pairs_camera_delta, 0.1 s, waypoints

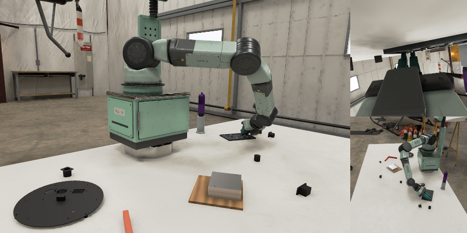R 352 76 1284, -17 37 91, -98 2 -19, 11. Camera 1091, 2 -98 -19

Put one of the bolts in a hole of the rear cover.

position x=+0 y=-1 z=+0 grip=-11
